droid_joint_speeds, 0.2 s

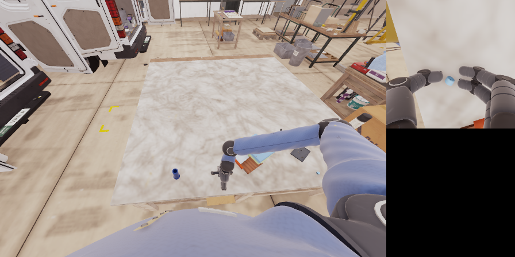R joints 58 46 -109 121 -66 -40 166, 402 -230 3, -2 -4 -100, 100 -9 -1, 30, tips 0 -27 159, 15 26 160, -15 26 160. Torso joints 902. Base. Head -4 51. Camera 131 -12 952, 62 -4 -78, -7 -100 0

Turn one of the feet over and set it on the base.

[0.00, 0.00, 0.00, 0.00, 0.00, 0.00, 0.00, 0.81, 0.000, 0.016, -0.003, 0.000, -0.014, 0.000, 0.000, -0.017, 0.000, 0.001, 0.000, 0.000, 0.00, 0.00, 0.00]
